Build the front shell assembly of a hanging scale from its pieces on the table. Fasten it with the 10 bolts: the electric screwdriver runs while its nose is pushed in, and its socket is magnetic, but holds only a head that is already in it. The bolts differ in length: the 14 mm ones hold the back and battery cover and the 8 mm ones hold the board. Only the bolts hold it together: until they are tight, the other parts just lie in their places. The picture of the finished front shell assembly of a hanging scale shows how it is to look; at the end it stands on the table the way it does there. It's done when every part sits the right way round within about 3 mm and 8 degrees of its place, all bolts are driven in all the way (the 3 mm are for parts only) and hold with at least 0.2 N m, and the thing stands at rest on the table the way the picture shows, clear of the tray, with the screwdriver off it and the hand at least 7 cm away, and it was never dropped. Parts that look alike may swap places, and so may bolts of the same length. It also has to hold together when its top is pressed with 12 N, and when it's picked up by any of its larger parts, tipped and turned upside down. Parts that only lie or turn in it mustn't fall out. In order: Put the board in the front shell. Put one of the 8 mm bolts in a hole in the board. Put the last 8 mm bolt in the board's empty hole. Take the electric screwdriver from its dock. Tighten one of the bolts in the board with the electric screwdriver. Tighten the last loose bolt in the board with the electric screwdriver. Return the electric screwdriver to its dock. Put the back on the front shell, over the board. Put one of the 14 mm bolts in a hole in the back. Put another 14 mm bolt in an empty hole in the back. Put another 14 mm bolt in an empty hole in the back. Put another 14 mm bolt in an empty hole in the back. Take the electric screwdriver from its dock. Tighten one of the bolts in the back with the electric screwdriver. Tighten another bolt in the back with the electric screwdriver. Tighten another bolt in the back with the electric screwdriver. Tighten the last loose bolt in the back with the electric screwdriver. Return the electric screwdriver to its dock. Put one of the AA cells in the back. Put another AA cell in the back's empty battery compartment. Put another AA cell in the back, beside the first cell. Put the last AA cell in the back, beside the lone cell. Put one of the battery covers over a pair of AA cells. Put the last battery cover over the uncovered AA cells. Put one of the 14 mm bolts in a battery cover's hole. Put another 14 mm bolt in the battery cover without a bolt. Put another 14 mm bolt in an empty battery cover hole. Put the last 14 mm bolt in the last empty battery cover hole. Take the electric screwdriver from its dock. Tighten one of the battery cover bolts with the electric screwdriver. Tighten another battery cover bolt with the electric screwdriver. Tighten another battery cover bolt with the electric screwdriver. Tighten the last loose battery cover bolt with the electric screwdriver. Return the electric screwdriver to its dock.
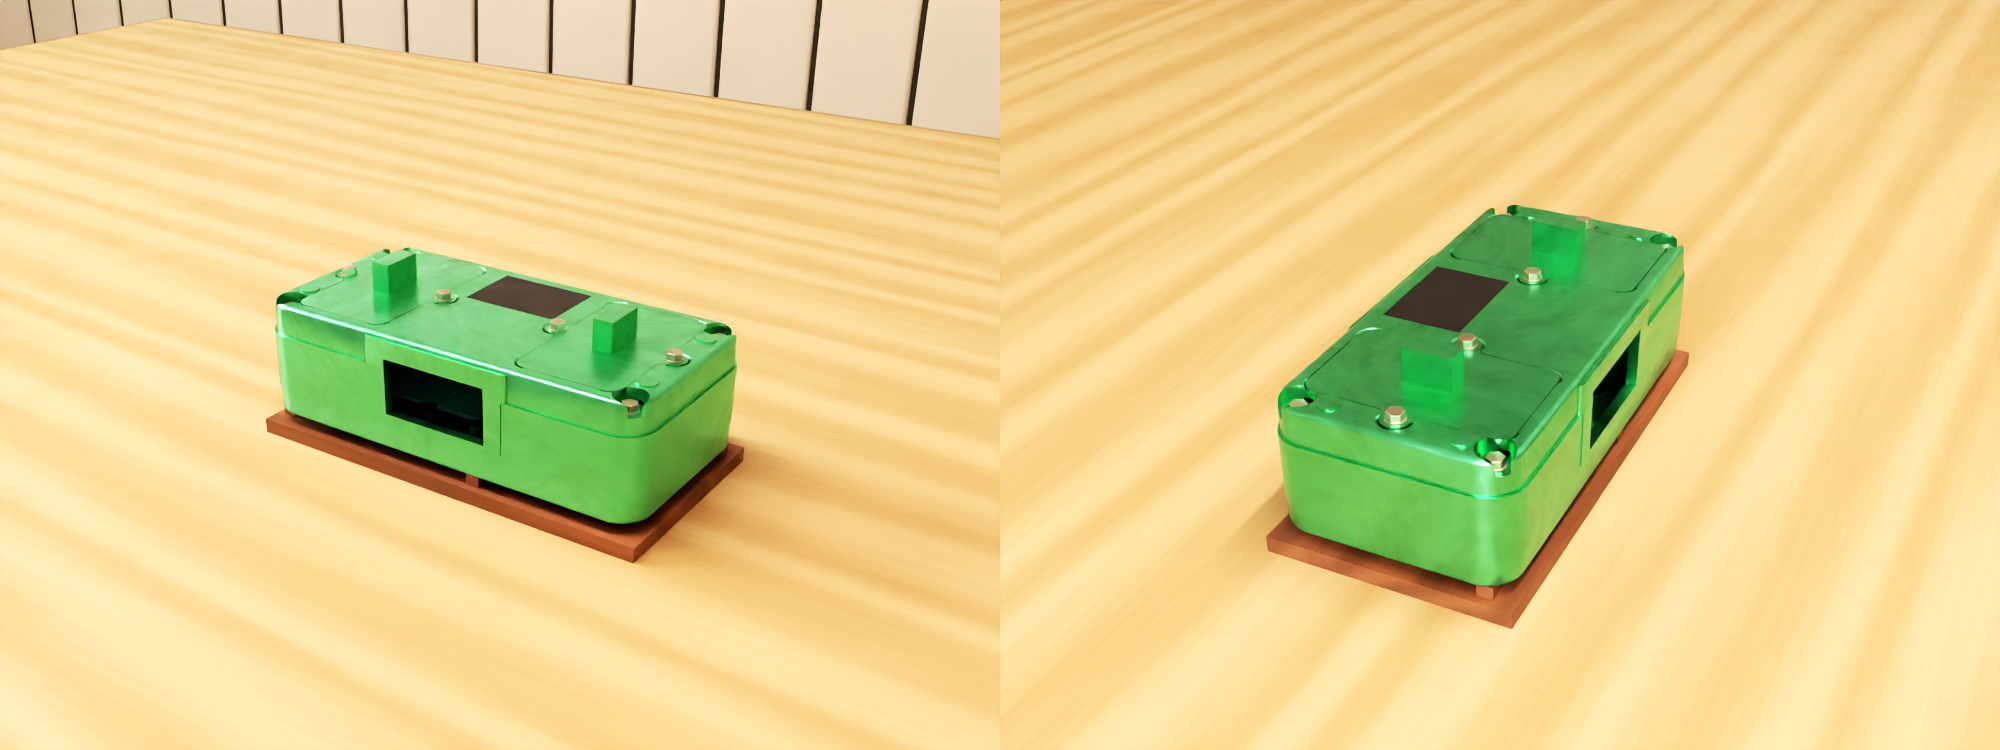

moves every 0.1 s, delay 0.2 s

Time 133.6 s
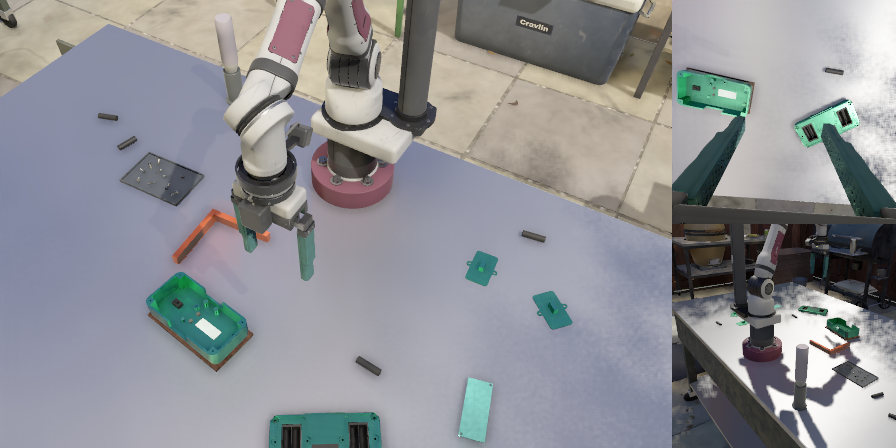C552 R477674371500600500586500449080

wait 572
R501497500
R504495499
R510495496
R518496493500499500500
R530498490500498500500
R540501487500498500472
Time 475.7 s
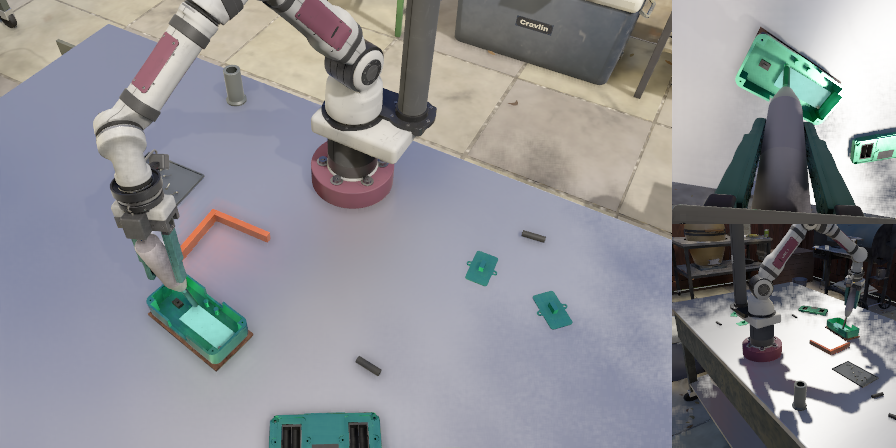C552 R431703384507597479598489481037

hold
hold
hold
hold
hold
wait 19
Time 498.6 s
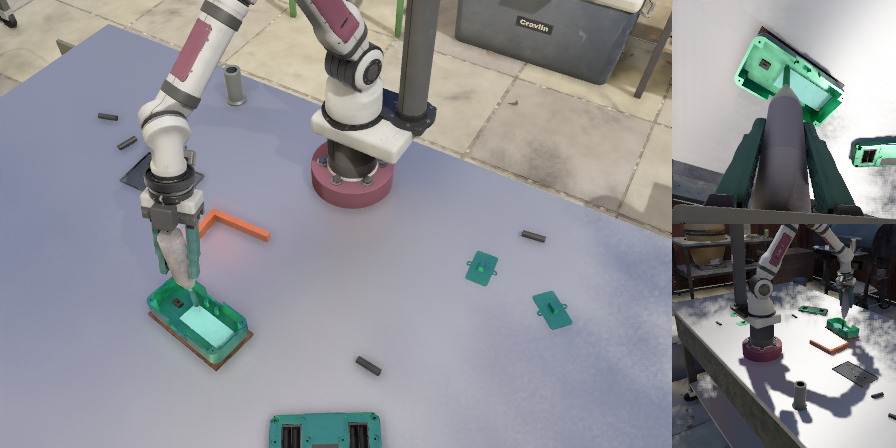C552 R435703386493597476598503482037

R501502488505500501500
R501503488505499501500
R502504487506500501500
R502504488506500502500
R501504489505499501500
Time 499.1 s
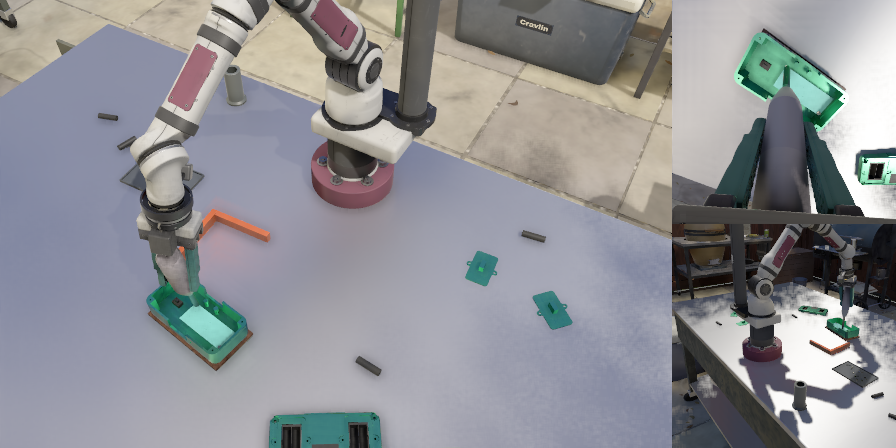C552 R436705381491599493598508482037

R501503490504499500500
R501503491503500501500
R501502493503500501500
R500502496503500501500
R500502498502499501500
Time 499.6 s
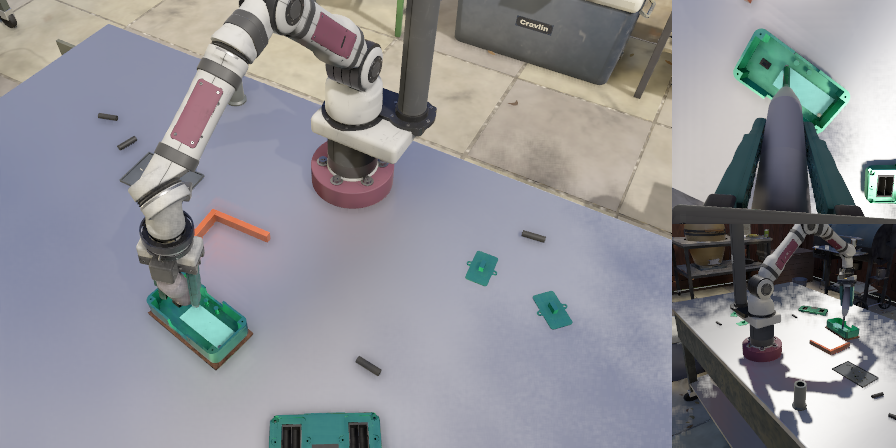C552 R436706376489599507598512484037

R500501498501499500500
R499501499500500500500
R499500500
R499499500
R500499499
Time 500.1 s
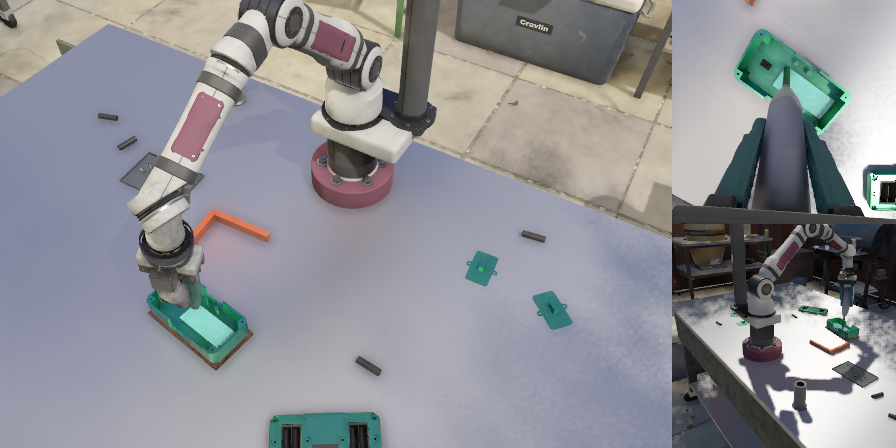C552 R436707376488599510598513485037

R500498499
R500497499
R500496499
R500495498
R500495498
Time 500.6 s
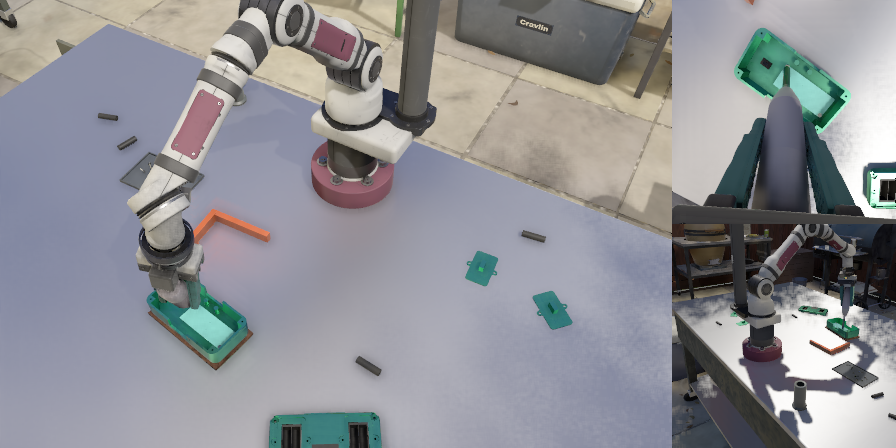C552 R436706376488599509598513485037

R500496499
hold
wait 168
R500498500
R500495500
R500491500
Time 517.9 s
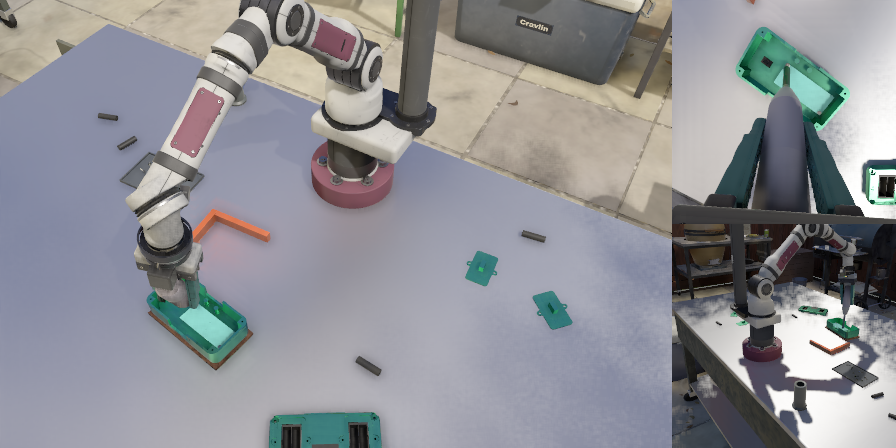C552 R436705375488599509598513485037

R500485500
R499478502
R495470508500502501500
R491466516499504501500
R486470529498507502500
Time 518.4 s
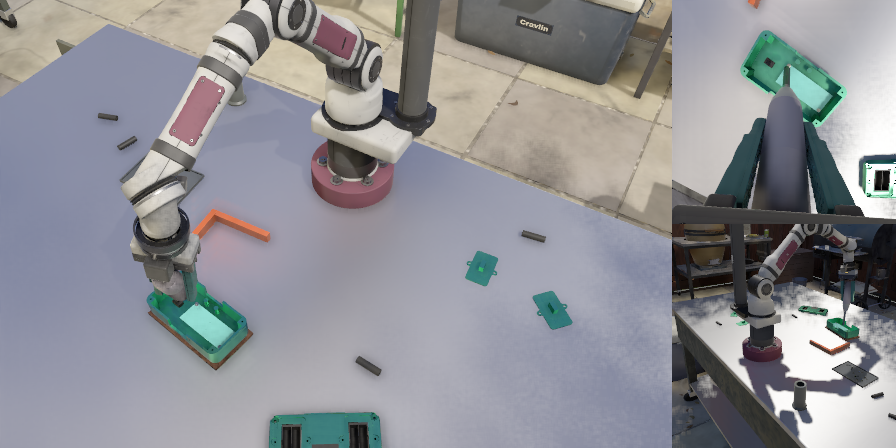C552 R436697376488599509598513484037

R483477540498509502500
R483483546498510502500
R484488550498510503500
R486491551498510503500
R489493552498511503500
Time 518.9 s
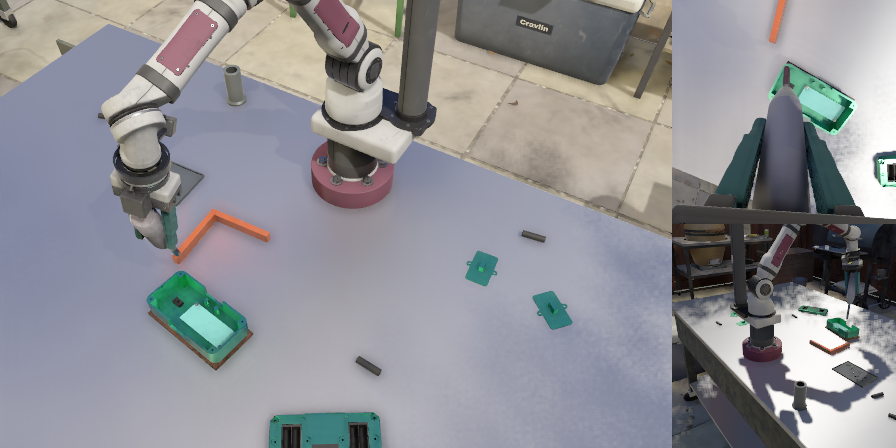C552 R428684395485599505594516469037

R490494552498511502500
R491495551498510502500
R492497552498510502500
R494498553498510502500
R495497553498511502500
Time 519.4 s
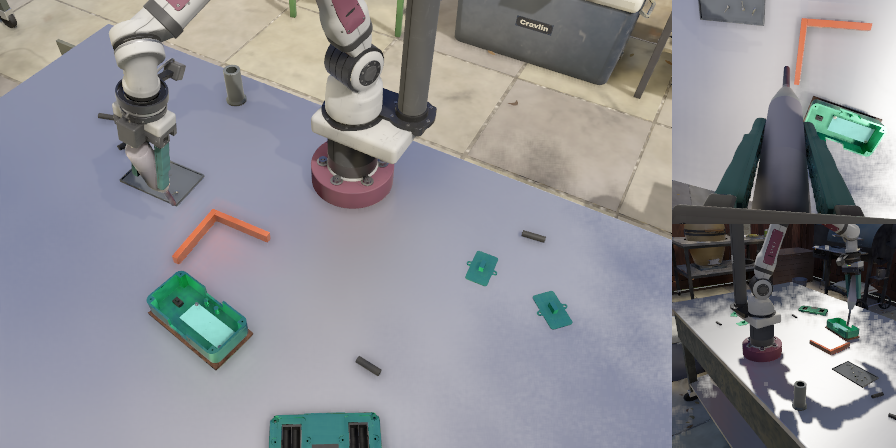C552 R422682422481598502586517451037

R496497554498511502500
R497497554498510502500
R498497553497510502500
R499497553497510502500
R500497553498511502500
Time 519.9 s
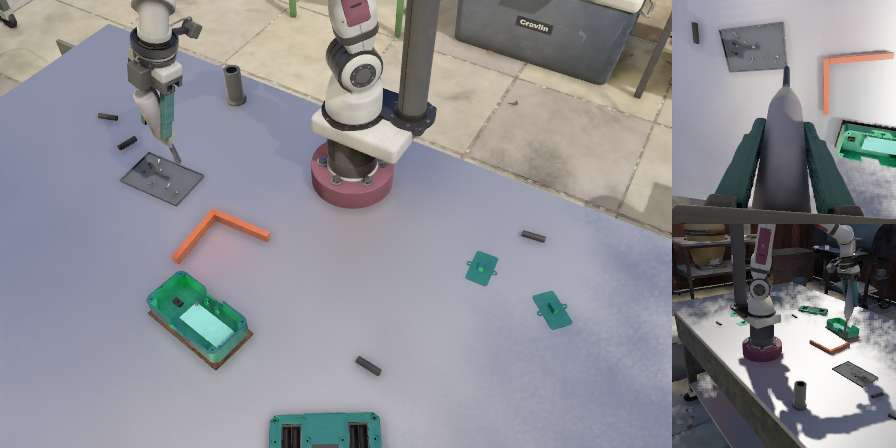C552 R419681451478598499574516435037

R502497554498511502500
R504497554497510501500
R504497554497510501500
R505497554497510501500
R506496554497510501500
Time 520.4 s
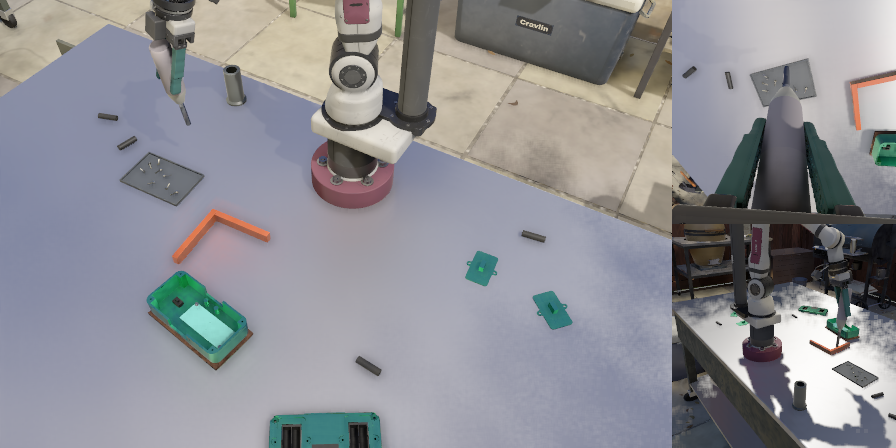C552 R420679480474597495561512421037

R507496554498511501500
R509498553497511501500
R511499552497510501500
R513499552497510501500
R514500551497510501500
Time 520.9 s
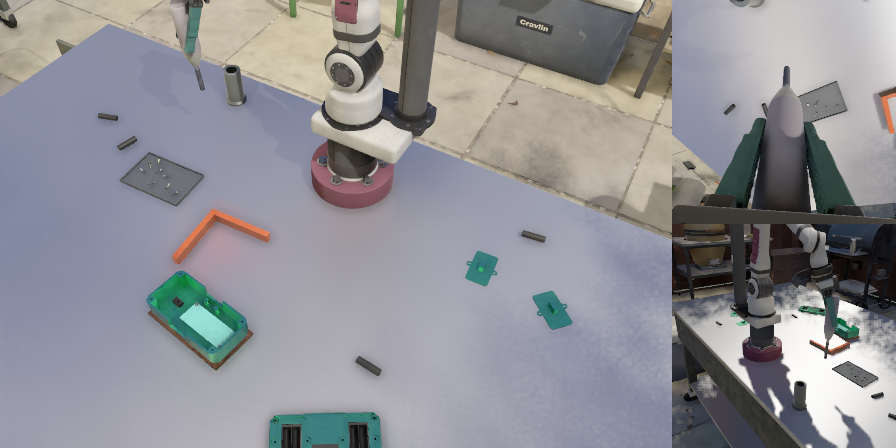C552 R424678508471595492544506411037

R516504549496509500500
R517512545497508500500
R512527530499505500500
R507539515500503500500
R504540505
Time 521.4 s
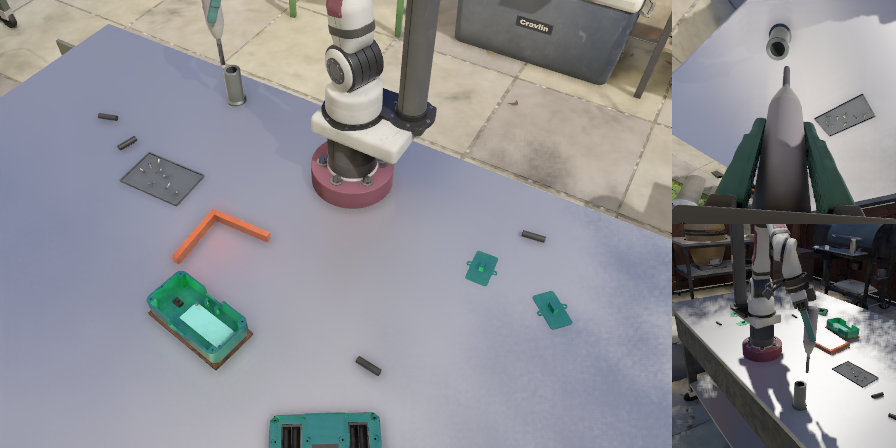C552 R431682533468594490530500405037

R502535501
R501527500
R501519500
R501513500
R500509500
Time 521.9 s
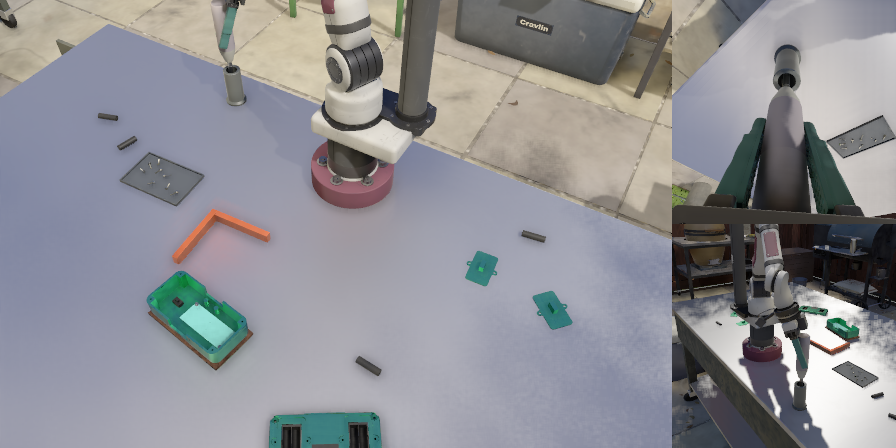C552 R433701536468594490529500404037

R500507500
R501505500
R501504500
R500504500
R500505500
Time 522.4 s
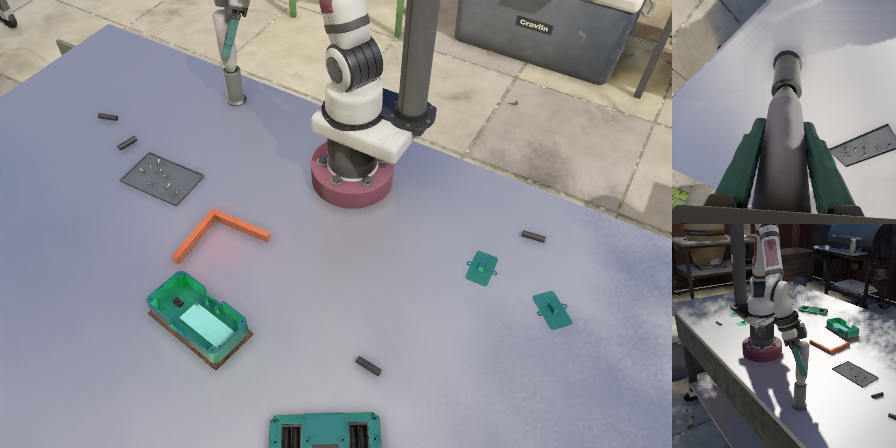C552 R433705536468594490529500404037

R500504500
R500502500
hold
hold
hold
hold
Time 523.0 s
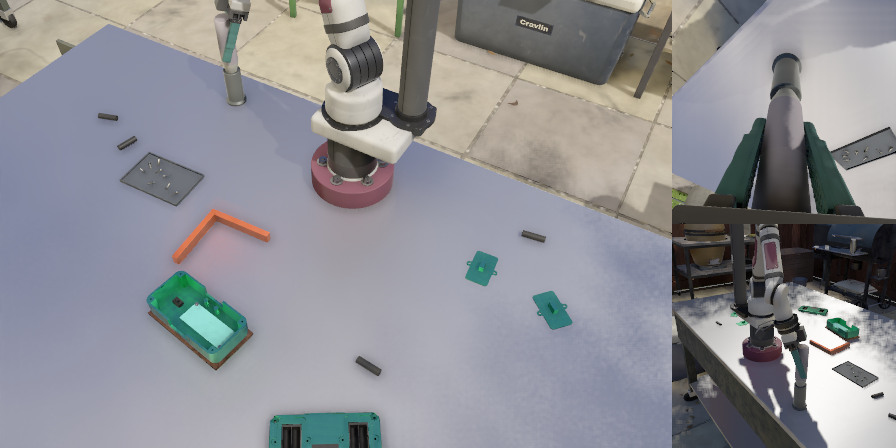C552 R433707536468594490529500404037

hold
hold
hold
hold
R499502500500500500525
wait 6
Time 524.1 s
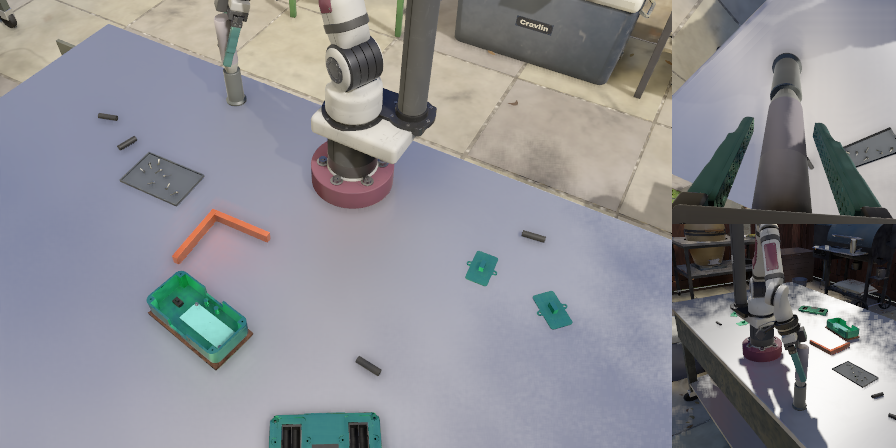C552 R433708536468594490529500404062

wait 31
R502495500
R504490501
R506485502
R507481502
R509472503
R512463504
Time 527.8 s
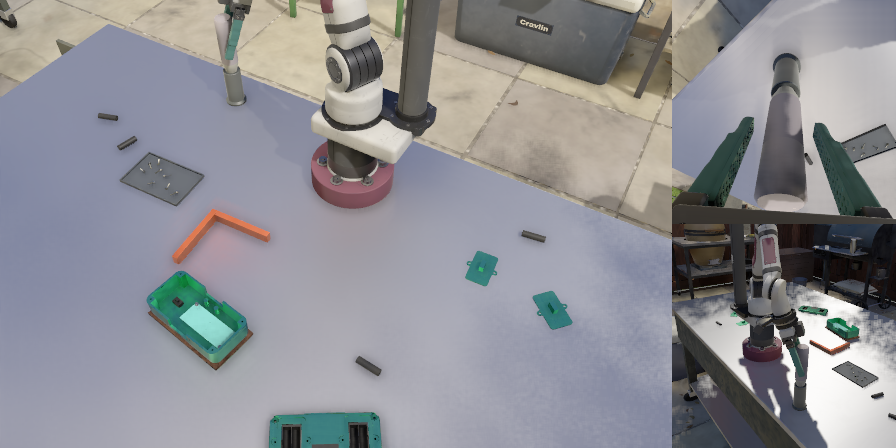C552 R435701536468594490529500404062

R515457502
R514456497500499499500
R508466481503497496500
R502480462505495493500
R498491452506494491500
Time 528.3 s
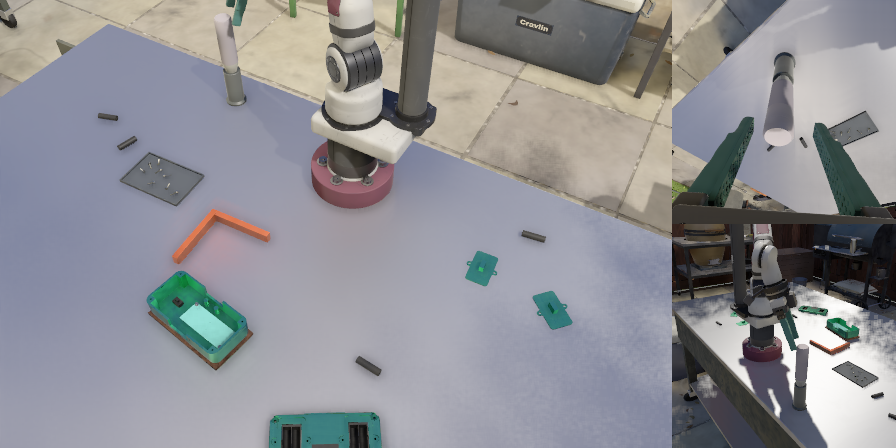C552 R441680534470595493530502405062

R497496449507493490514
R497500449506492489500
R498502449506492490500
R499502448505492490500
R499502448504491490500
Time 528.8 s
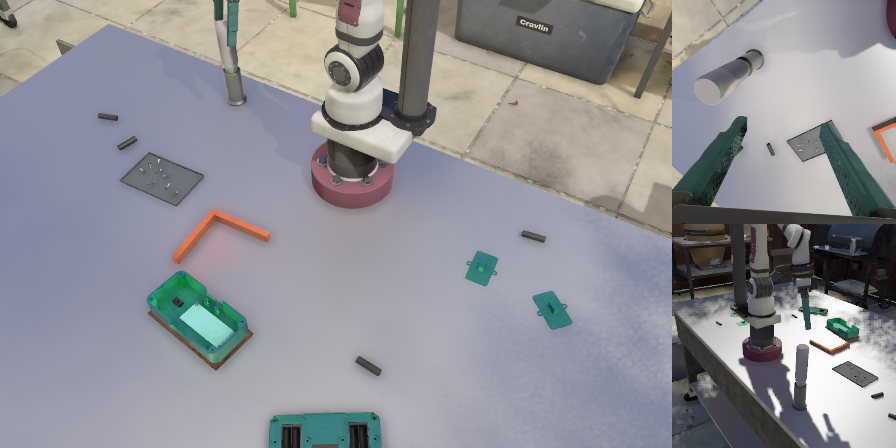C552 R440678507488599504542509410076

R500503448503491490500
R502505448503492491500
R503505448502492491500
R503504448501491492500
R504504448501491492500
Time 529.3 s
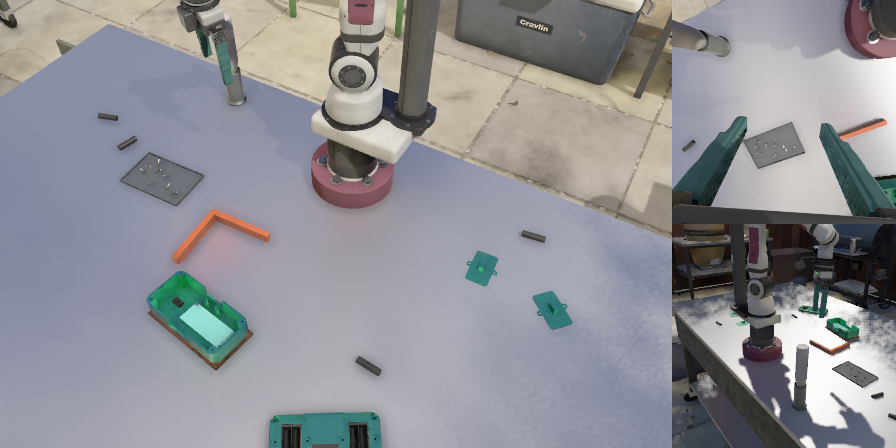C552 R441680480504599513557509418076

R505505447500491492500
R505505447500491493500
R506505447499492493500
R507506447498492493500
R508506447498492494500
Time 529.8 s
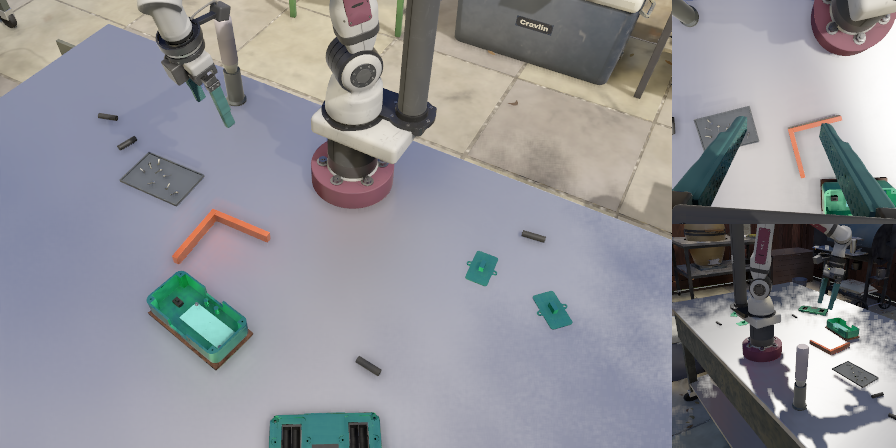C552 R444682452515597519570504429076

R509506448498491495500
R510507448497491495500
R511507448497492495500
R512506448497492496500
R514507449496492497500
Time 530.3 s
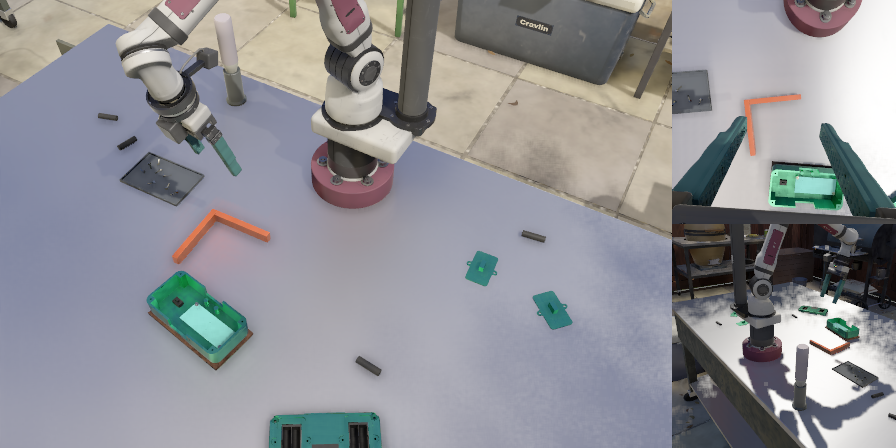C552 R448685424521595521580496441076

R515508449496491497500
R516508449496491497500
R516509449495492498500
R517510449495492499500
R518510450495491499500
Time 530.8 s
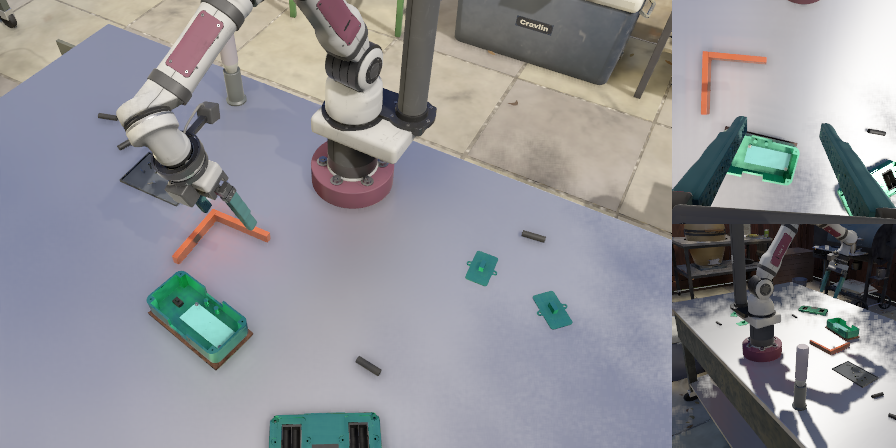C552 R456689397522595521588490455076

R519510451494491499500
R520511451494491500500
R521512451494491501500
R522514452494491501500
R523516453493491502500
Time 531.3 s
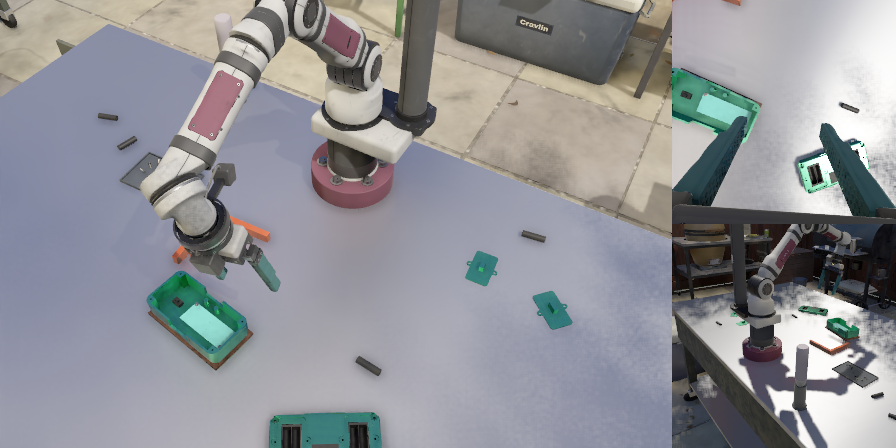C552 R467694371519597517595487471076

R525517454493491503500
R527518456493491503500
R528521458493491504500
R527525461493492505500
R525529465493492505500
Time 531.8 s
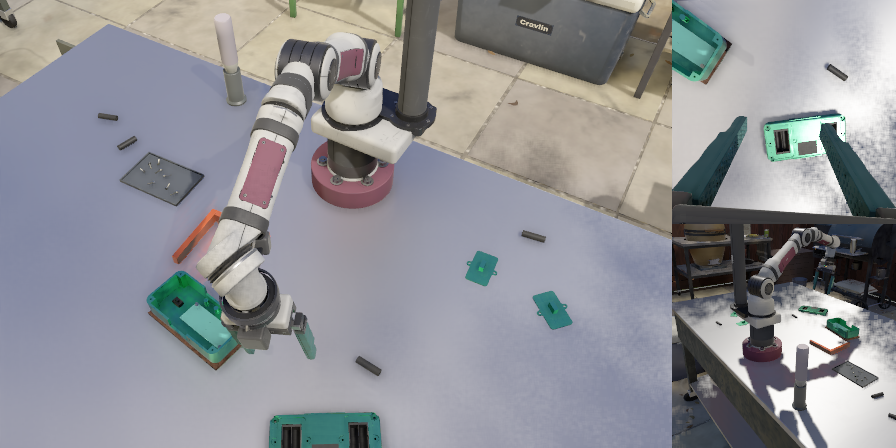C552 R480703347511599510599491489076

R521530471493492505500
R518529478494493504500
R513526486495495503500
R508523491497497502500
R505520495498498501500
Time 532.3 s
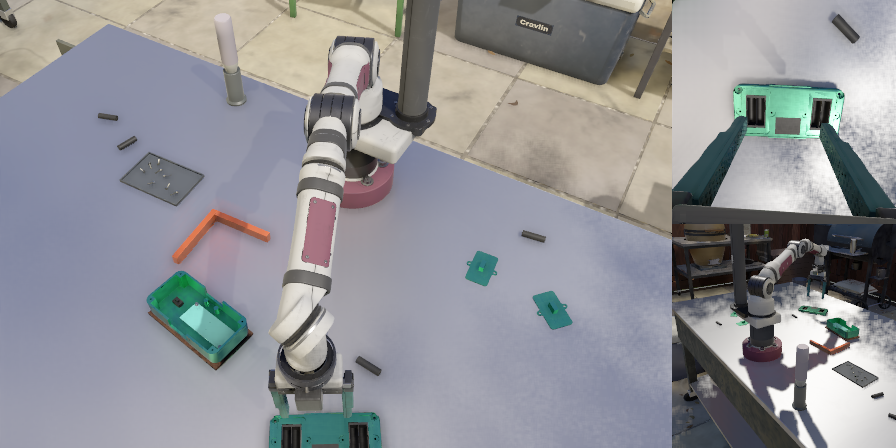C552 R491718334502600502600498502076

R503517497498499501500
R501514498
R500511499
R500506500
hold
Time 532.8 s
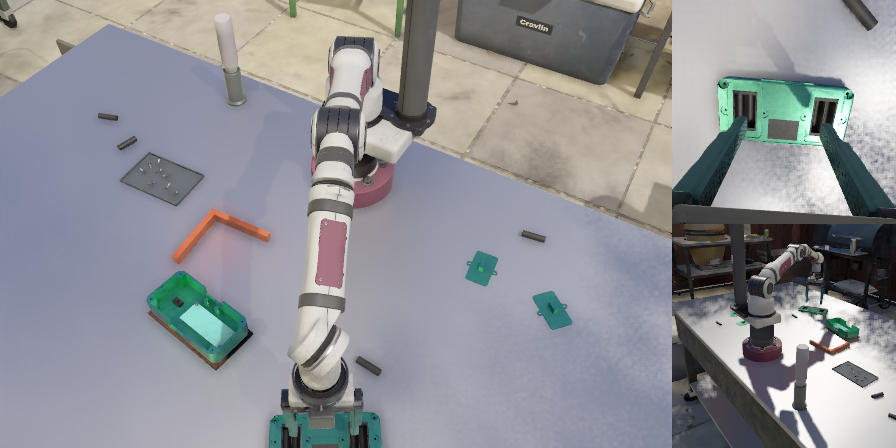C552 R492726333500600500600500503076

hold
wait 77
R500501500
R500505500
R500510500
R500513500
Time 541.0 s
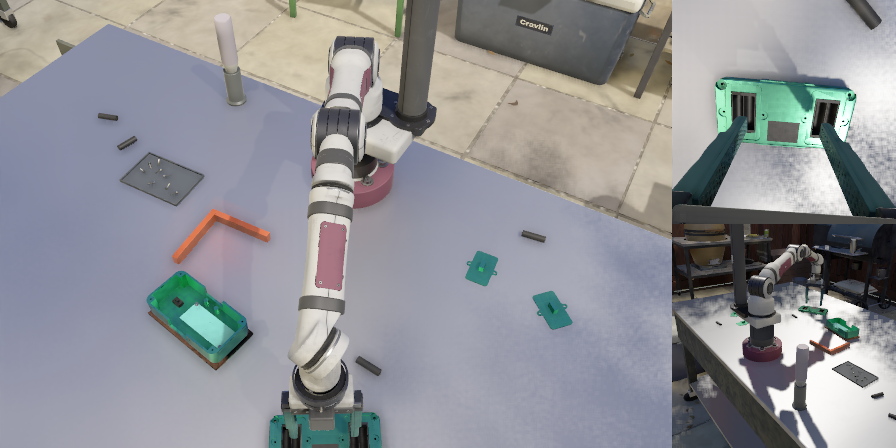C552 R492728333500600500600500503076

R500513499
R500511499
R500510500
R500508500
R500506500
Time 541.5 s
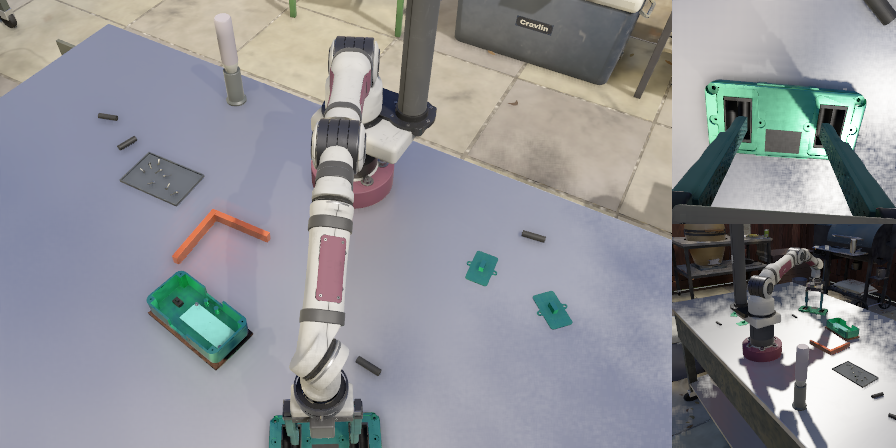C552 R492734333500600500600500503076

R500504500
hold
hold
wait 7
R500500500500500500460
R500500500500500500460
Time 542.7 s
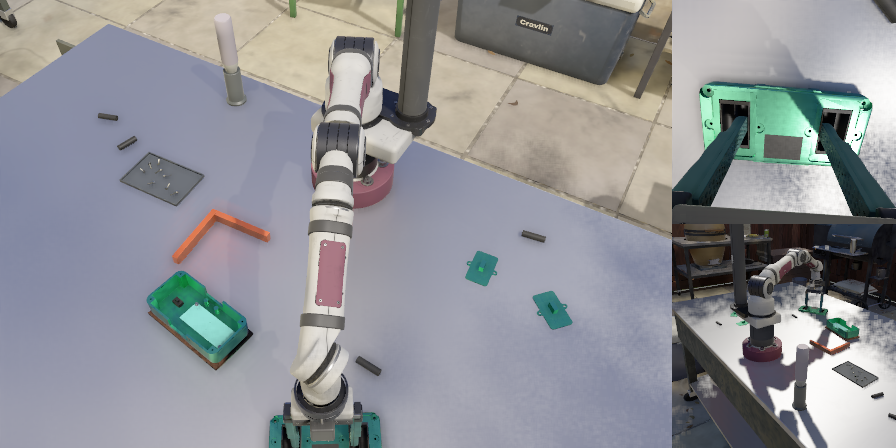C552 R492736333500600500600500503076

R500500500500500500460
R500500500500500500490
R500500500500500500490
R500500500500500500490
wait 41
R500499500
R500497500
R500492500
R500486500
R499479501500501500500
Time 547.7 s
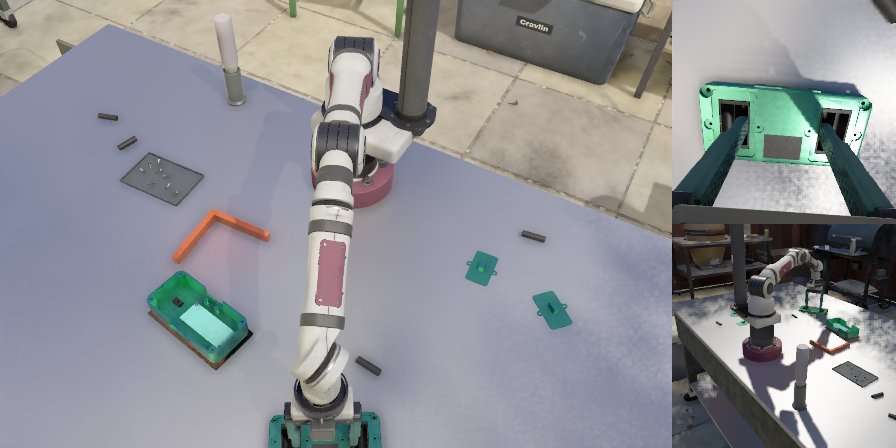C552 R492735333500600500600500503074

R494472506500504500500
R486468512500507500500
R477472522501510500500
R469480530501512500500
R464487534501513500500
